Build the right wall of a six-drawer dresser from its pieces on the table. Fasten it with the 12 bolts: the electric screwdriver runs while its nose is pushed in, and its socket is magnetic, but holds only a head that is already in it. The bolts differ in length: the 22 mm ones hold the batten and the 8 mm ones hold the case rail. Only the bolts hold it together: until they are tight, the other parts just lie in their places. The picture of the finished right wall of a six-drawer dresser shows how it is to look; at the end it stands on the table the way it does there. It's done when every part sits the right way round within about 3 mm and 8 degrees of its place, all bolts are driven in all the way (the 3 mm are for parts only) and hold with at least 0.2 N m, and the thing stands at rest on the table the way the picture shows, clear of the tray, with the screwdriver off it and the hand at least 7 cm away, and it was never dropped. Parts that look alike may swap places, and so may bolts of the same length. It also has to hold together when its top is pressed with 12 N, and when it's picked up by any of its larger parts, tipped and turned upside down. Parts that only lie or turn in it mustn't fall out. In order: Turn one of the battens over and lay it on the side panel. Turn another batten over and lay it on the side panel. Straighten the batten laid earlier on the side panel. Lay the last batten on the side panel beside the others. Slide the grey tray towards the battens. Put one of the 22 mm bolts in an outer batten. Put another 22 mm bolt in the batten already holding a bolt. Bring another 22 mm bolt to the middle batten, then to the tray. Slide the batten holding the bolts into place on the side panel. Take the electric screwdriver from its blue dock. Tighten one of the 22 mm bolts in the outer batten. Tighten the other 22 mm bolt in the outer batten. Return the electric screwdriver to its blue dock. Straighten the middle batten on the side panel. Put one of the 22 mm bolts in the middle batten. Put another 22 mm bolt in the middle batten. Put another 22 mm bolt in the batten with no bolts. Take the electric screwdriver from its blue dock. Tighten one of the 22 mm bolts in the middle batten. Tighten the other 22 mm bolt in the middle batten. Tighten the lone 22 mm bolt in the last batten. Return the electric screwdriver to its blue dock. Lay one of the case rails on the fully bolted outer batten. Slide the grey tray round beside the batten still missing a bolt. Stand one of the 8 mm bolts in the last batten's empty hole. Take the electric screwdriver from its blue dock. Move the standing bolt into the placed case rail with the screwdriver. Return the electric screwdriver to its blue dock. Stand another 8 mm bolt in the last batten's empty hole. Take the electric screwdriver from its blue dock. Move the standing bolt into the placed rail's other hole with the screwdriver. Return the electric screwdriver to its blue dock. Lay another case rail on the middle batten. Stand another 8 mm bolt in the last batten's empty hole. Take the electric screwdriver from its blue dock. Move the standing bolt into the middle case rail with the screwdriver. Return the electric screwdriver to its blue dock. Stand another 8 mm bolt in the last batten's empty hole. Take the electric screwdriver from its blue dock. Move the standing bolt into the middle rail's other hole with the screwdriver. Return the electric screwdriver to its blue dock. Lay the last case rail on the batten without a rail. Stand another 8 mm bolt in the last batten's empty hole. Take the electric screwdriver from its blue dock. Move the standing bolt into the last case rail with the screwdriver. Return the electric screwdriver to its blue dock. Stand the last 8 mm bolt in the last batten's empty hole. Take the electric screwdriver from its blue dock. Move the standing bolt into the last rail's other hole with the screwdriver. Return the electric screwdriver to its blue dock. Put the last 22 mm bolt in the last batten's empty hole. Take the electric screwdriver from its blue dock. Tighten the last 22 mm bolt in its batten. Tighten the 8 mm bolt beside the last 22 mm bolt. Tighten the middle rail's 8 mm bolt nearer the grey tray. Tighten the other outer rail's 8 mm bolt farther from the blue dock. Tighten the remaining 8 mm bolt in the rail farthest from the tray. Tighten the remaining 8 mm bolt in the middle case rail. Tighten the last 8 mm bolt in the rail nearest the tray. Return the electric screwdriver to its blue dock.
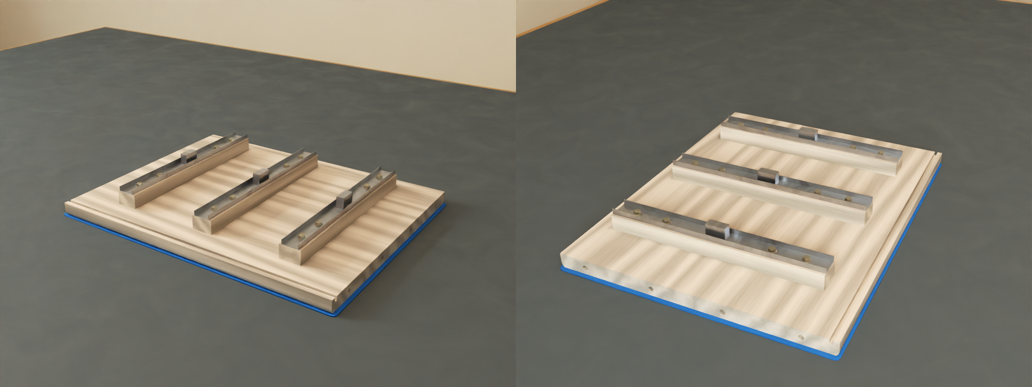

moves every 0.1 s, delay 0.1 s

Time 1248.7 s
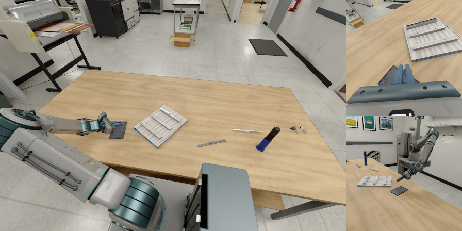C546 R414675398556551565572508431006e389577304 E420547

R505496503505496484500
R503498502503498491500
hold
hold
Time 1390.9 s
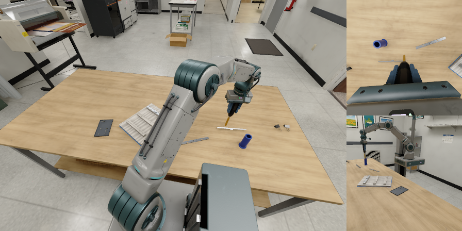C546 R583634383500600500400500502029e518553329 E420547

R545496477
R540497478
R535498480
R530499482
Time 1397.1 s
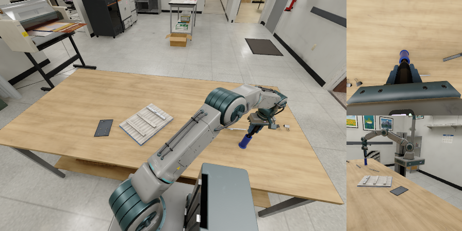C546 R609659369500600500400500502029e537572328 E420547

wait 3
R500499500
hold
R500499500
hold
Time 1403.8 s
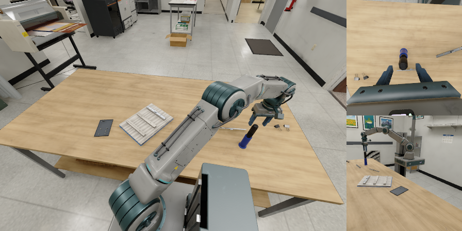C546 R607640369500600500400500504062e534565326 E420547

R455498506500508500500e469466498
R447505508500509499500
R444508508500509499460
R444510507500510499500
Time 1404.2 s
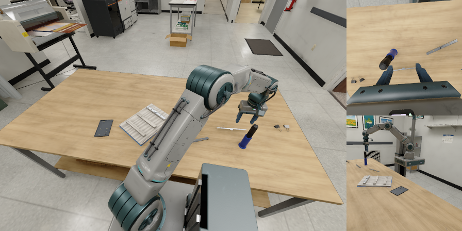C546 R586641372501600500401501516048e518549325 E420547

R445510506501510500500
R445510505500510500500
R444509506500509499500
R444510508500509499500
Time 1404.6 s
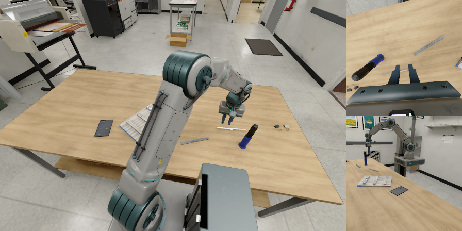C546 R563645374503600500405503530022e504541325 E420547

R444510508500510499500
R445510507500510500500
R445509506501509500500
R445509505501509499500
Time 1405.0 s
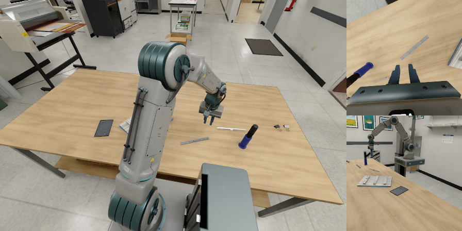C546 R541649377504600500410503543022e491537325 E420547

R444509506501510499500
R443510507500510500500
R444510506500510500500
R444510506500509499500
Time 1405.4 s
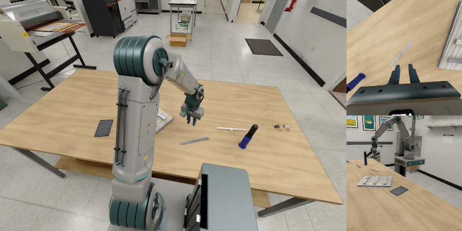C546 R518653379505600500417504555022e479535325 E420547

R443510506501509499500
R443510506501510499500
R444510506501510500500
R444509507501509500500
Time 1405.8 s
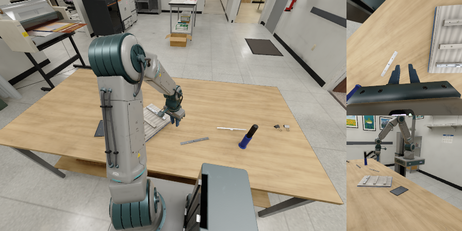C546 R495657381507600500425505566022e466535325 E420547

R445508508501509500500
R445508508501510499500e471506500
R444508508501510499500
R445509507501509499500
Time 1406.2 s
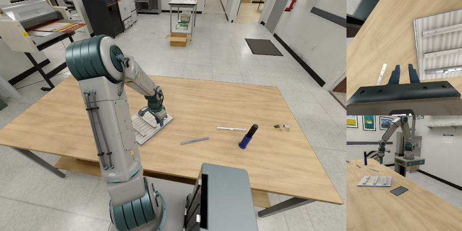C546 R476660384508600500434505575022e457536326 E420547

R445510507501509500500
R445511506501510500500
R444510507501510500500
R444509507501510499500
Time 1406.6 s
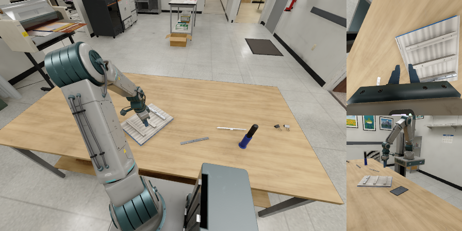C546 R451664387510600500446505584022e440541326 E420547

R444509507502509499500
R444510507502509499500
R444510507501509500500
R445510506501510500500
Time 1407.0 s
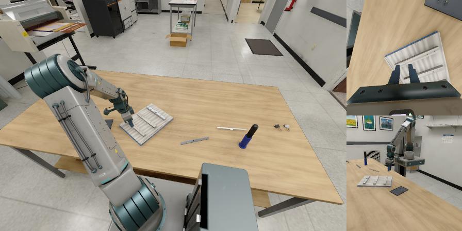C546 R428668389511599501457504590022e425549325 E420547

R445510506501510500500
R444511506502509499500
R443511507502509499500
R445511507502509499500
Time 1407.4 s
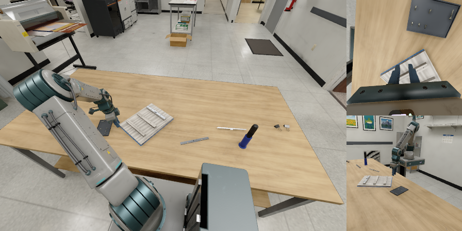C546 R408672391513599501469503595022e415556324 E420547

R447510507502509500500
R448511505501509500500
R453514504501508500500
R463519504501506500500
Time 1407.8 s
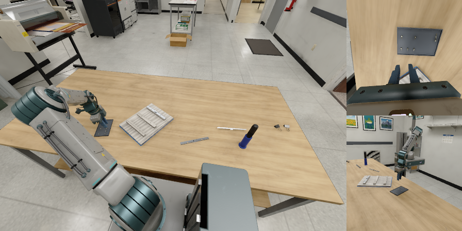C546 R386676394514599501481502598022e404569323 E420547

R477523504501504500500
R490526502
R497524501
R500518501
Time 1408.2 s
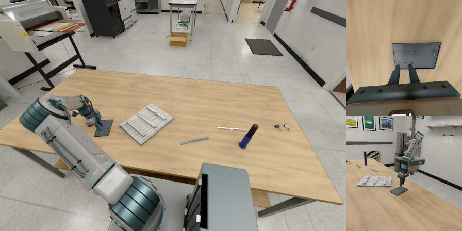C546 R378686395515599501486501599022e399580324 E420547

R500510501
hold
R500501500
hold
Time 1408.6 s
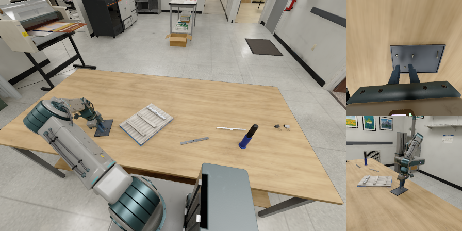C546 R378690395514599501486501599022e398583326 E420547

R500500500500501500500
hold
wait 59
R500500500500500500487
R501502500500502500500
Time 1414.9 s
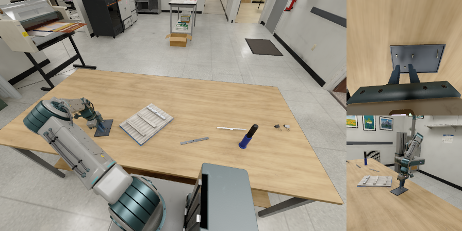C546 R378689395514599501487501599017e398584326 E420547

R502504501500503500500
R502505502500504500500
R501504502500504500500
R501504501500504500500
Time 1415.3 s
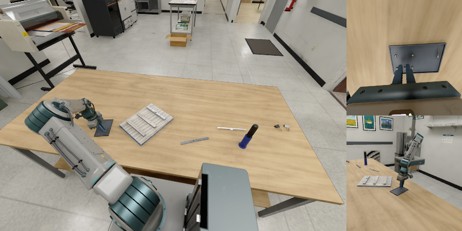C546 R379691396514599500491501600008e398585327 E420547

R501504501500503500500
R501505501
R500505500
R500505500
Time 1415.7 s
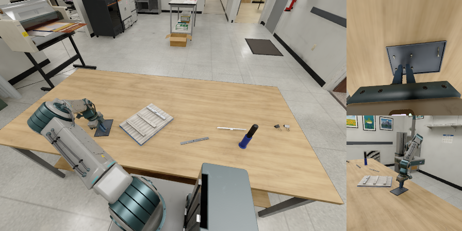C546 R379693396515599500495501600008e398587327 E420547

R500504500
hold
R500502500
R500502500
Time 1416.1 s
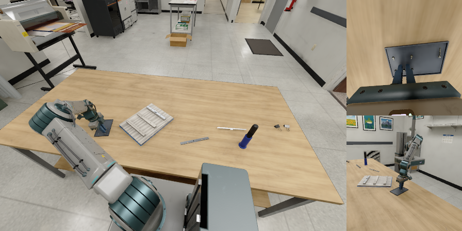C546 R379694396514599500494501600008e398588328 E420547

R499502500
R500500500
hold
hold
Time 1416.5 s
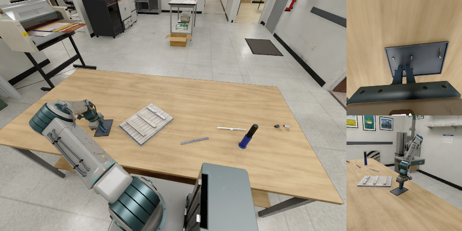C546 R379694396514599500494501600008e398588328 E420547

hold
hold
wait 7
R500500500500500500491
hold
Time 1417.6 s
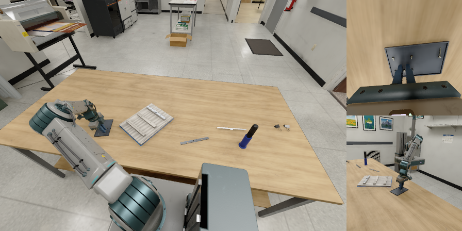C546 R379694396514599500494501600008e398588328 E420547

hold
hold
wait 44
R500498499
R500495499
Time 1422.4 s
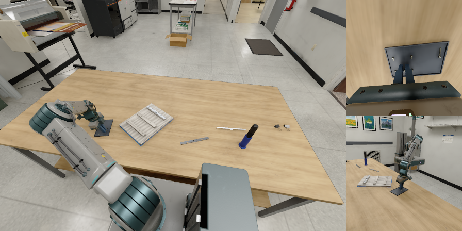C546 R379694396514599500494501600006e398587328 E420547

R500490500
R500486500501501500500
R502483501504503502500
R504483501507506504500
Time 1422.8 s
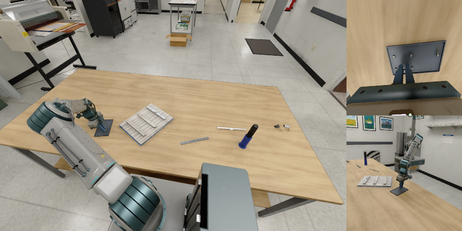C546 R379690396514599501495500600006e398583325 E420547

R507485502512511508500
R508489502517515512500
R510492502521519516500
R512492503522522518500
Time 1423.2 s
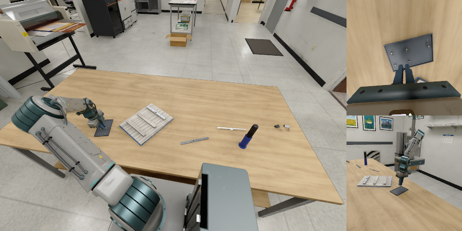C546 R382685397503598518513482597006e400571319 E420547

R514493504521524519500
R516493504520524519500
R519493504519525519500
R520492504518526520500e555480540
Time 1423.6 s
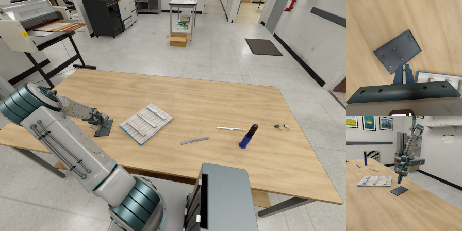C546 R387683398488587547551464579006e413558323 E420547

R519491504516527521500
R518492503515527521500
R519493502513528520500
R521495502512529520500
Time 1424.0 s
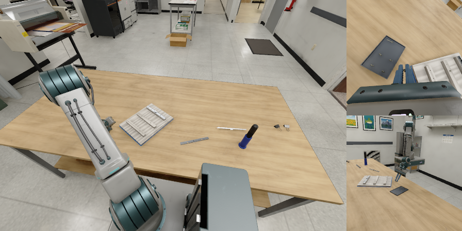C546 R395680399488571569584470545006e426557334 E420547

R522495503511530518500
R523495502510532515500
R522494501509534512500
R522494500509535508500
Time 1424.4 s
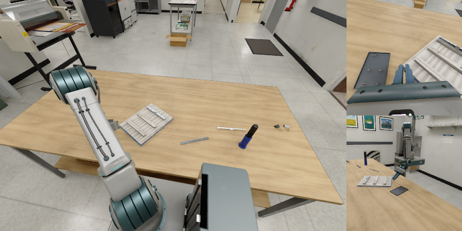C546 R404678400506559580599490501006e425560336 E420547

R521495501510535504500
R520496501511535501500
R516500500510531498500
R513504498508526497500
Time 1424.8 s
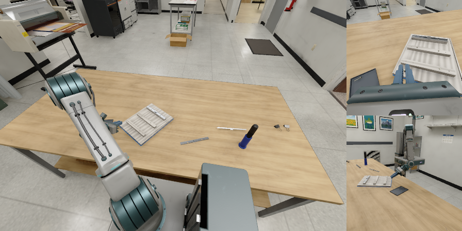C546 R412676400541549577588499453006e417567336 E420547

R509509499506518497500
R506513500504511497500
R503514500502505498500
R501511500
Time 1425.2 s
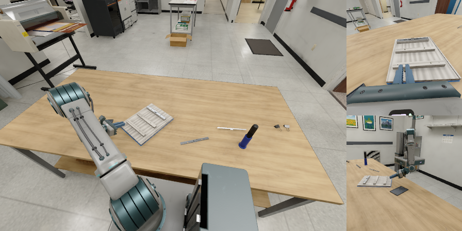C546 R416680400560541568575500434006e413577338 E420547

R500506500
hold
hold
hold
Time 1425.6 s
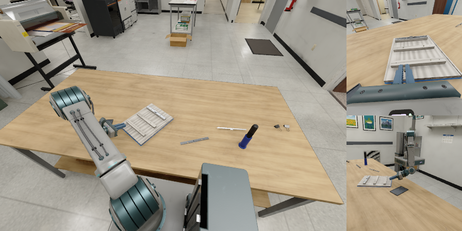C546 R416682400560541568575500434006e412578338 E420547

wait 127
R501500502e503502503
R502501503
R504501505
R505500505
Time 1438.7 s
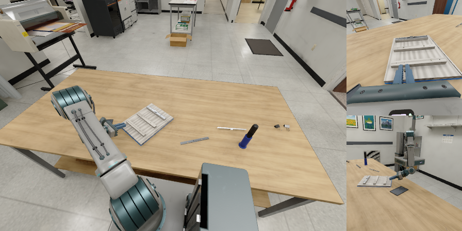C546 R416682401560541568575500434006e413578339 E420547

R505500504
R504500504
R504501504
R504501505
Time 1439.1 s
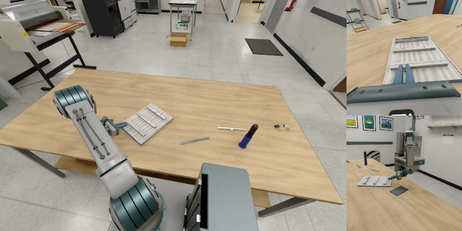C546 R418682402560541568575500434006e414578340 E420547

R504500504
R503500504
R503500504
R504500505
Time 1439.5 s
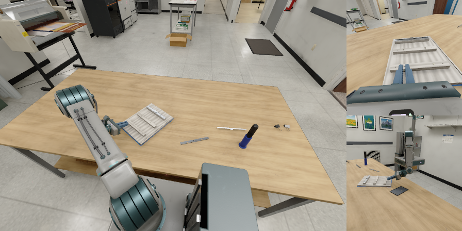C546 R420682404560541568575500434006e415579341 E420547

R504500505
R504500505
R504500505
R505499504
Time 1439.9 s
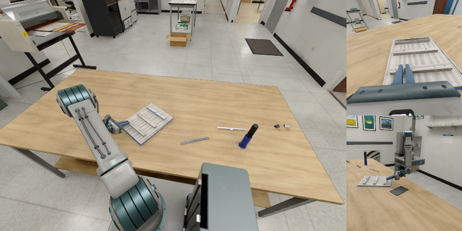C546 R421682406560541568575500434006e415579342 E420547

R505500504
R504500504
R504500505
R504500504
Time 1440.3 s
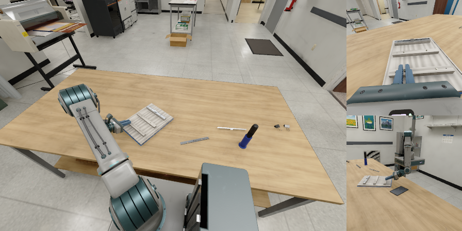C546 R423682408560541568575500434006e417579343 E420547

R503501503
R501502501
R500503501
R500503500
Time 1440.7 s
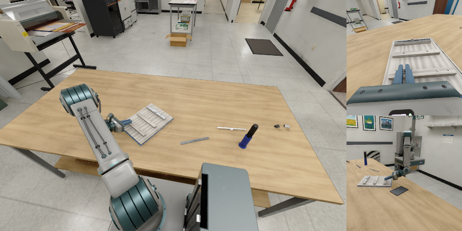C546 R424683409560541568575500434006e417579343 E420547

R500503500
R500503500
hold
R500502500
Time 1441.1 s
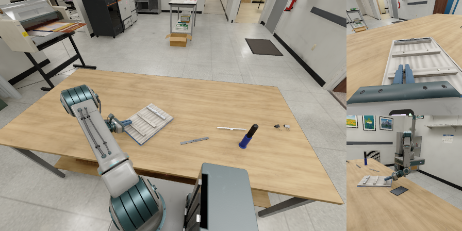C546 R424684409560541568575500434006e417580343 E420547

hold
R500502500
hold
R500500500
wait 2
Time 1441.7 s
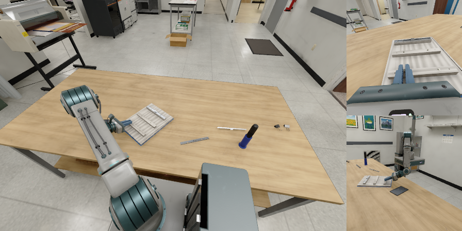C546 R424684409560541568575500434006e417580343 E420547

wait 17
R500499500
hold
R500500499
R499501499
R499502500
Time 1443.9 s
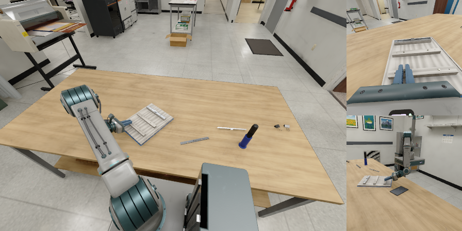C546 R424684409560541568575500434006e416580343 E420547

hold
R501502500
R500502500
R500502500
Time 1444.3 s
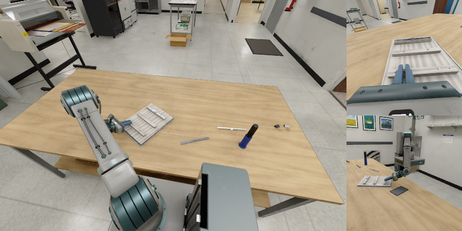C546 R424685409560541568575500434006e416581343 E420547

R500502501
hold
hold
hold
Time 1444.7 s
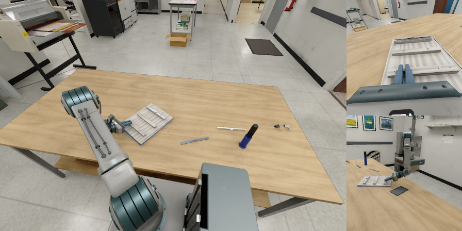C546 R424686409560541568575500434006e416582344 E420547

hold
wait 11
R500500501500500500514
R500500501500500500508
hold
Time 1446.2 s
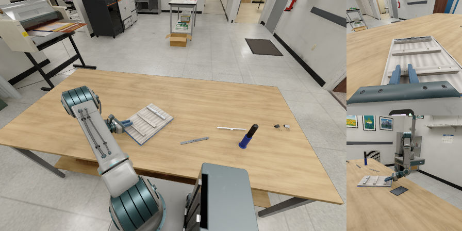C546 R424686409560541568575500434017e416582344 E420547

hold
R500500499
hold
hold
hold
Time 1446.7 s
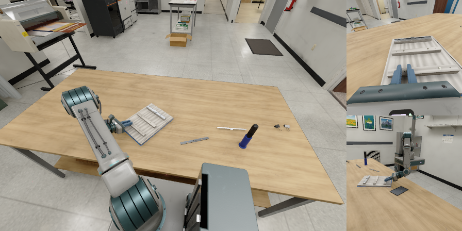C546 R424686409560541568575500434014e416582344 E420547

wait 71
R499498499
R498496498
R497490496
R498486495
R499482496499498503500
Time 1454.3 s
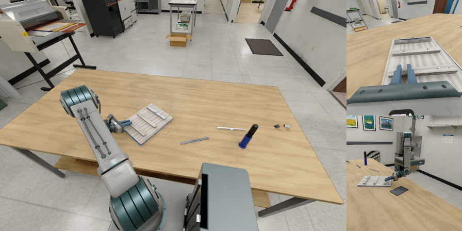C546 R423683408560541568575500434014e416578342 E420547

R502481497497494506500
R509483498492488510500
R516487497488483514500
R526490495484480516500
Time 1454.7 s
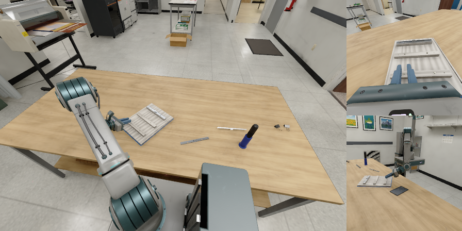C546 R424677407551549571580502440014e422568340 E420547

R534491493482479515540
R542491491481480512540
R547490489480482509534e569465490
R549489488481484506500
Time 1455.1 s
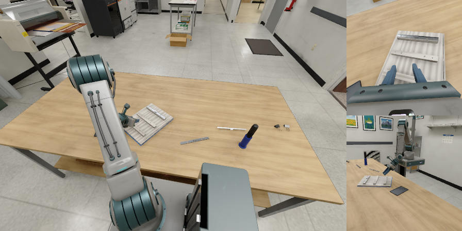C546 R439672404516575564594509466058e451546336 E420547

R550488488483486504500
R551488489485489503500
R552488489486491502500
R553487490487492500500
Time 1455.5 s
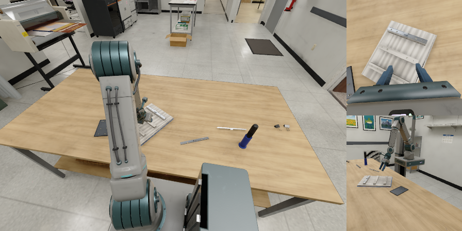C546 R459667399502588547598508482062e466537329 E420547

R551488490488493500500
R551488490489494499500
R554489489489495499500
R554487489490495499500
